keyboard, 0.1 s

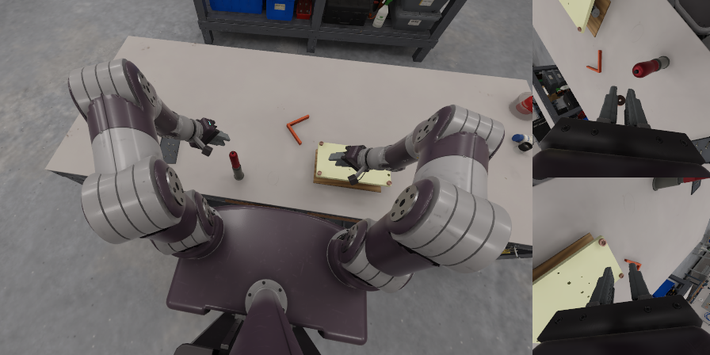R 261 722 385, -45 79 40, -77 -58 28, 28. L -153 663 435, 52 80 30, -73 60 -33, 17. Base. Camera 938, 0 92 40, 100 0 0

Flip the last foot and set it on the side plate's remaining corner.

R> a15 r5 w3 i4 q9 l2 z4 L> d13 r5 s1 i4 e9 j1 x17
